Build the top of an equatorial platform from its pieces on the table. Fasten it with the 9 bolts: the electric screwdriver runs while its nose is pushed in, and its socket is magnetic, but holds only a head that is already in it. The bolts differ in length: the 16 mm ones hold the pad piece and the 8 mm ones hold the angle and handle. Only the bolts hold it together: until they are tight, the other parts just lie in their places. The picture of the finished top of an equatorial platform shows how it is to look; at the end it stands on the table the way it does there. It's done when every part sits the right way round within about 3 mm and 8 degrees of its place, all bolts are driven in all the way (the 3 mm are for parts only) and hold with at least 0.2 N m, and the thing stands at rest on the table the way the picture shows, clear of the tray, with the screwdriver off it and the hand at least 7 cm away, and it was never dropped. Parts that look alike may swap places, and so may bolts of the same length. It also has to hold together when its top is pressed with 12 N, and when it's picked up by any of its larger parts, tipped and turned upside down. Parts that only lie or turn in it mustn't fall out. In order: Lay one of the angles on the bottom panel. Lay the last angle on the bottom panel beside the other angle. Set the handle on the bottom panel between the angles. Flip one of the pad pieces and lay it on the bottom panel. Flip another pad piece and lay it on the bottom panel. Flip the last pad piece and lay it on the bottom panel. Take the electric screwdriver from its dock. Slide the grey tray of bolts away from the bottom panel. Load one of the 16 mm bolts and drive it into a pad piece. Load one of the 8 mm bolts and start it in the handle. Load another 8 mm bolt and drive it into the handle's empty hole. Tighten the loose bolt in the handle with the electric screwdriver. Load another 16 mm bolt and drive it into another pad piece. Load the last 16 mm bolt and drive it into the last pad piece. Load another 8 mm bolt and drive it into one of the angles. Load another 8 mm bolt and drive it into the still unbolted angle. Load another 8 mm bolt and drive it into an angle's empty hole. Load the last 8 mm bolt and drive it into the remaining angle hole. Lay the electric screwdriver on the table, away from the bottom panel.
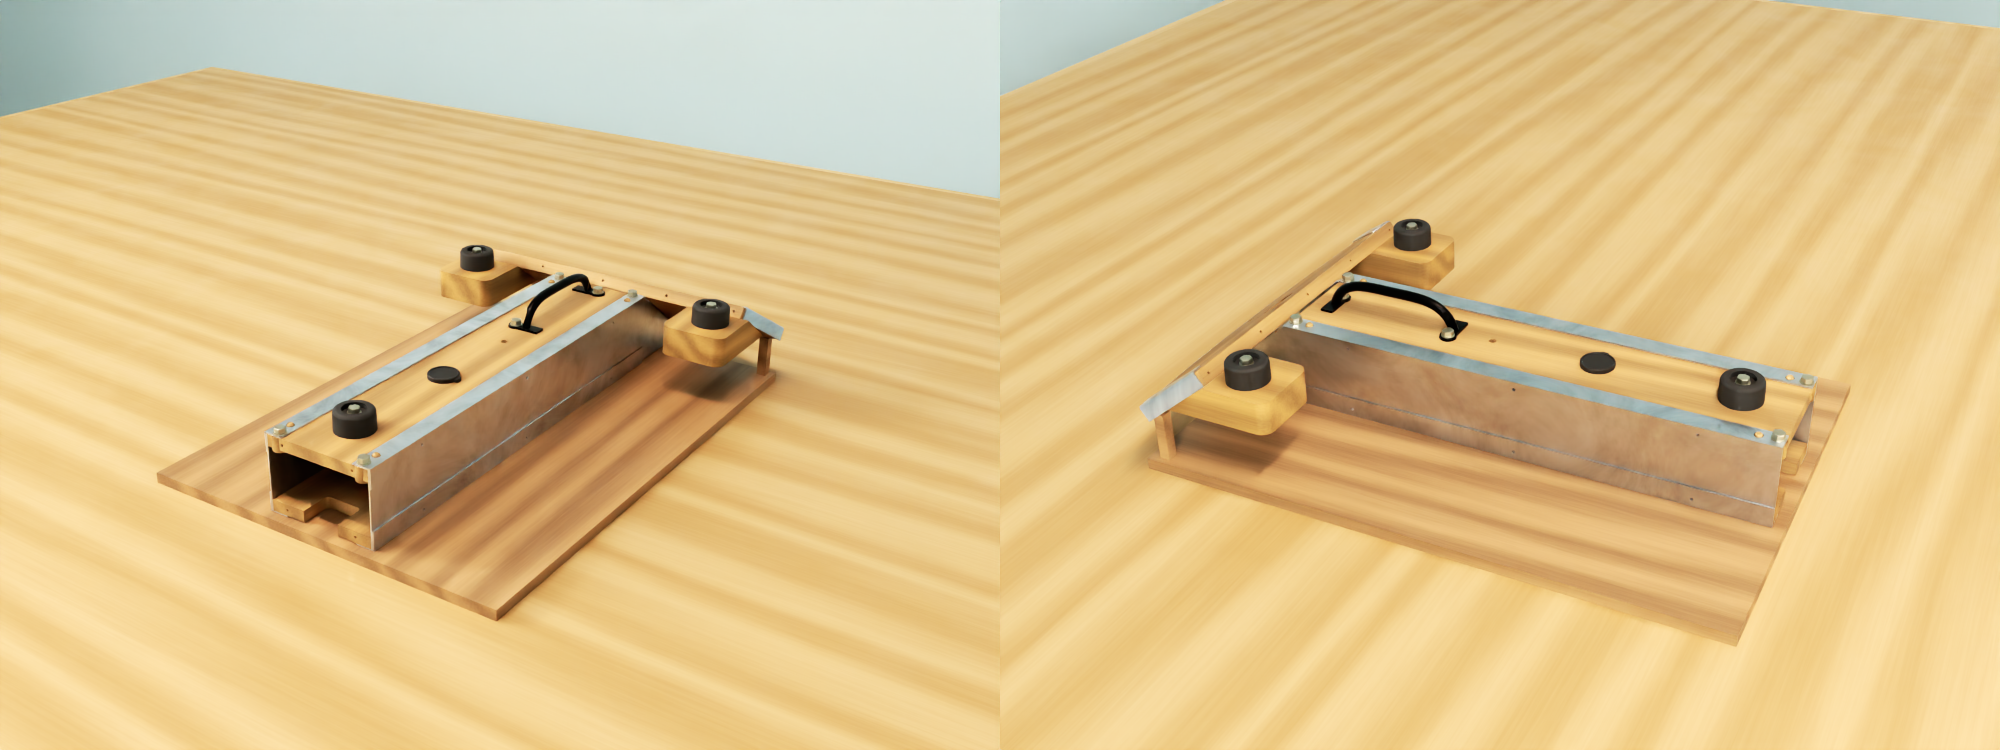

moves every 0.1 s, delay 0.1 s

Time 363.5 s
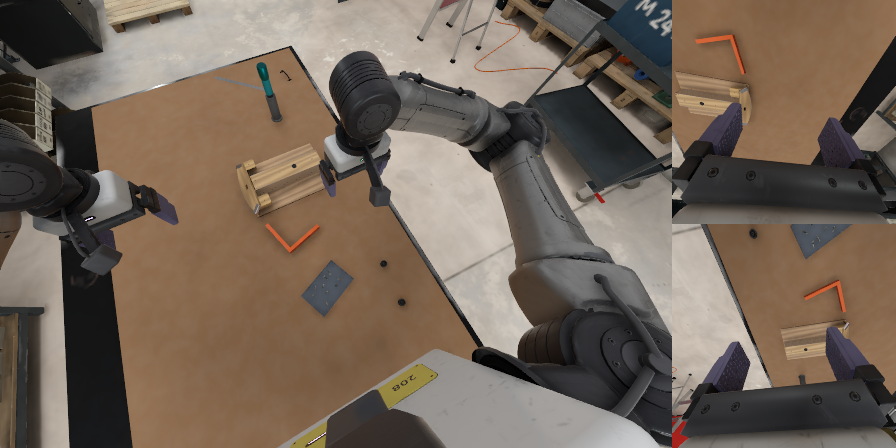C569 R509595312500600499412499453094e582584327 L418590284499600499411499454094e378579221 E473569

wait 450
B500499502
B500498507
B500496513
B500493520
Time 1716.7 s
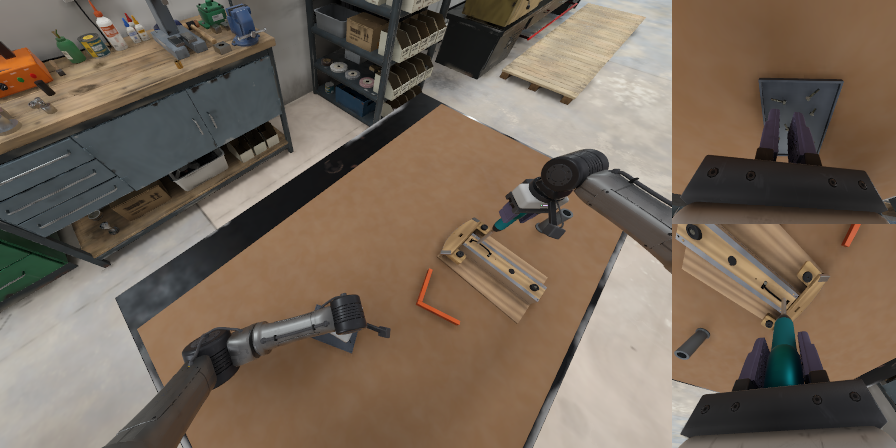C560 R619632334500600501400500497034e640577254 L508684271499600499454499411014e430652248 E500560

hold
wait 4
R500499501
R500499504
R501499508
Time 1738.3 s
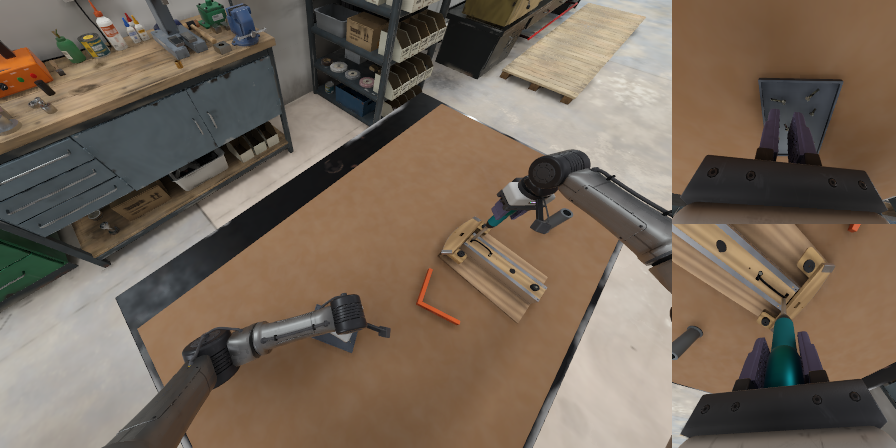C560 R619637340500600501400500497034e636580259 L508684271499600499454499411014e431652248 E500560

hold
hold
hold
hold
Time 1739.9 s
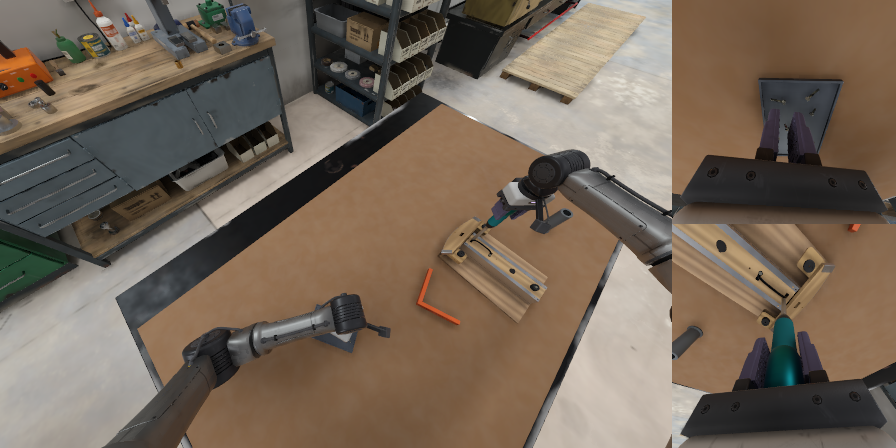C560 R619637340500600501400500497034e636580259 L508684271499600499454499411014e431652248 E500560

hold
hold
hold
hold
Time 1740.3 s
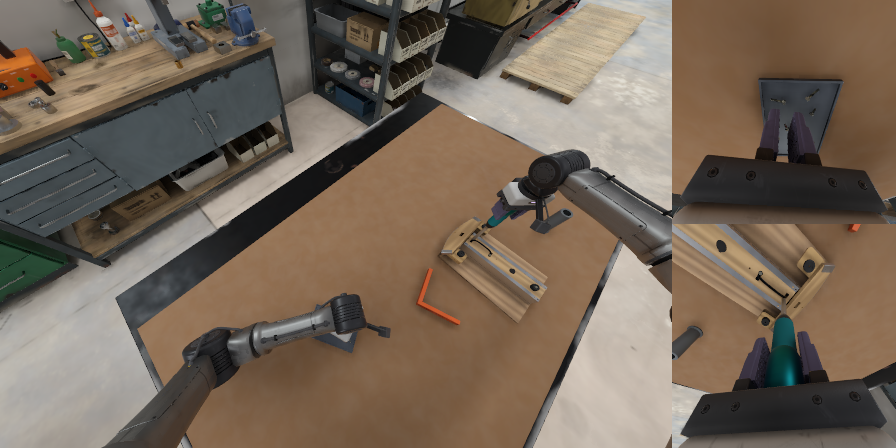C560 R619637340500600501400500497034e636580259 L508684271499600499454499411014e431652248 E500560

hold
hold
hold
hold
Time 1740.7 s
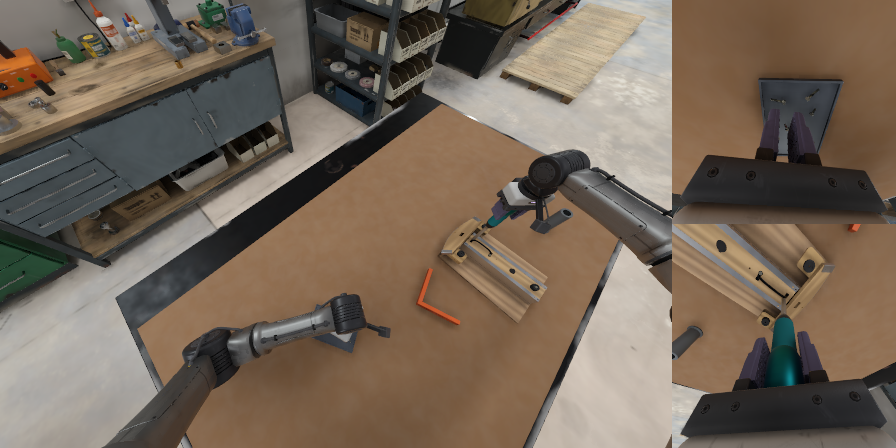C560 R619637340500600501400500497034e636580259 L508684271499600499454499411014e431652248 E500560

hold
hold
hold
hold
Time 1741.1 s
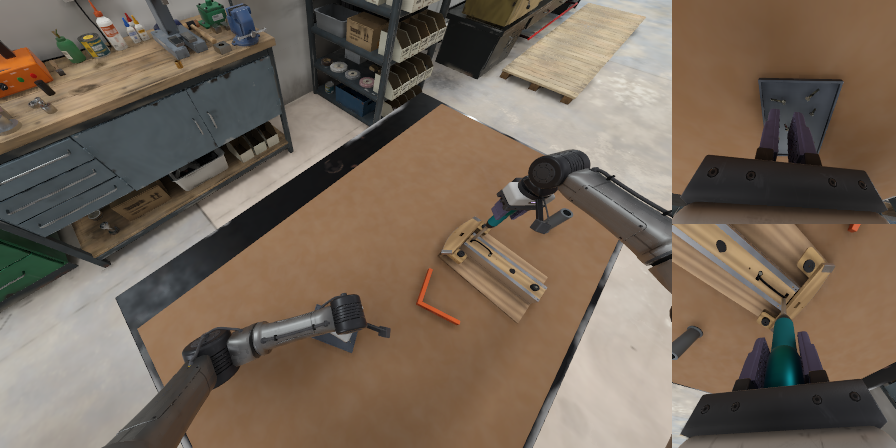C560 R619637340500600501400500497034e636580259 L508684271499600499454499411014e431652248 E500560

hold
hold
hold
hold
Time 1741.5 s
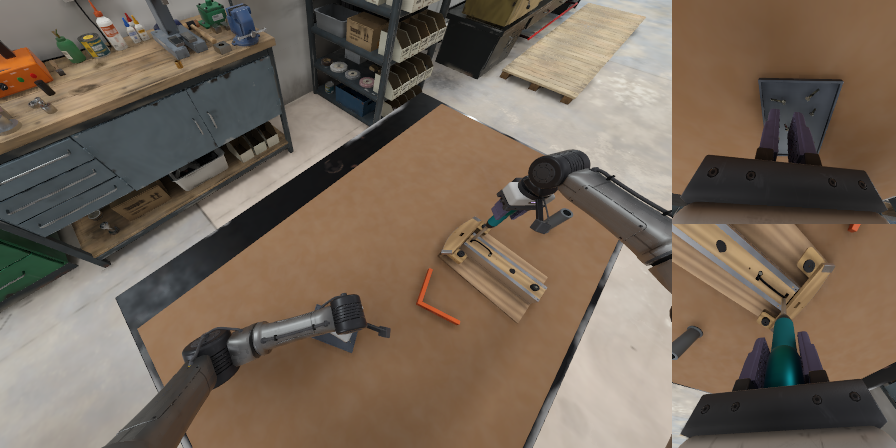C560 R619637340500600501400500497034e636580259 L508684271499600499454499411014e431652248 E500560

hold
hold
hold
hold
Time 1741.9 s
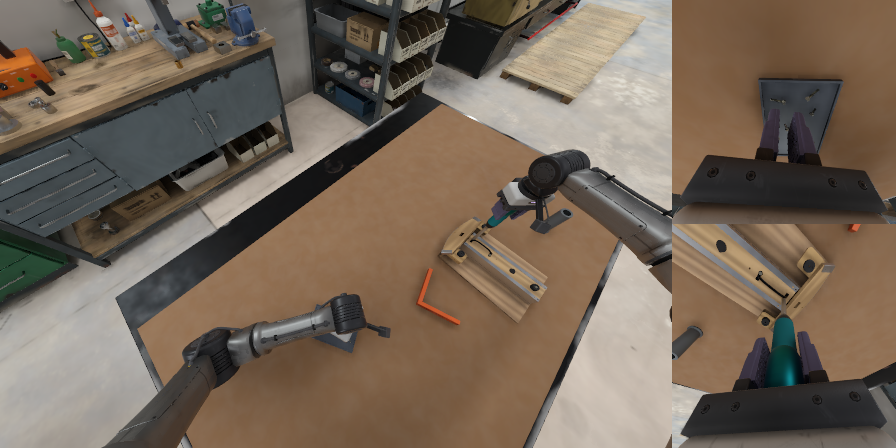C560 R619637340500600501400500497034e636580259 L508684271499600499454499411014e431652248 E500560

hold
hold
hold
hold
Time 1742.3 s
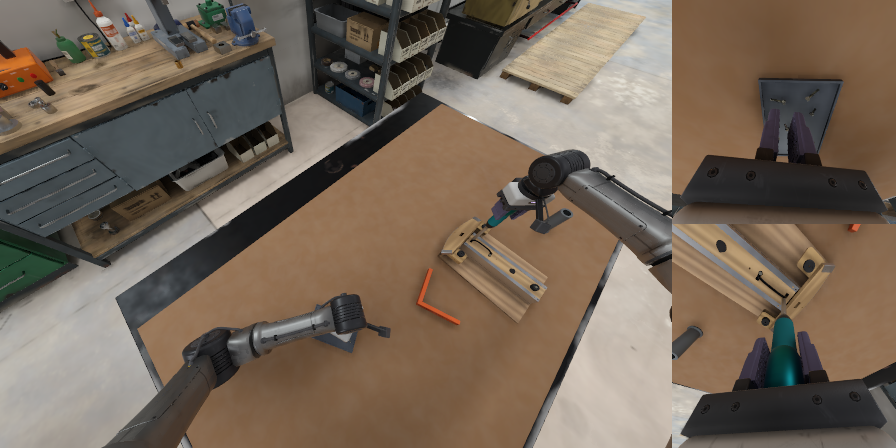C560 R619637340500600501400500497034e636580259 L508684271499600499454499411014e431652248 E500560

hold
hold
hold
hold
